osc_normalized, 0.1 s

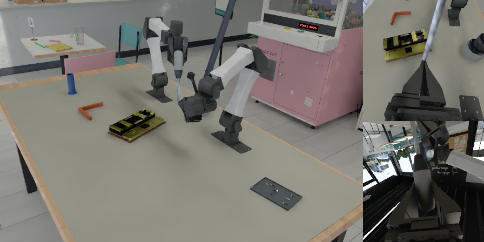R 187 65 308, 51 86 -4, -86 51 -1, 37. L 229 145 166, 10 -85 -52, -97 2 -23, 2. Camera 965 1171 723, -52 -72 -45, -82 58 3

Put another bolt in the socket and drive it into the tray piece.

[0.000, 0.000, 0.002, 0.005, 0.002, 0.002, 0.27, -0.001, 0.000, 0.007, 0.000, 0.004, 0.000, 1.00]
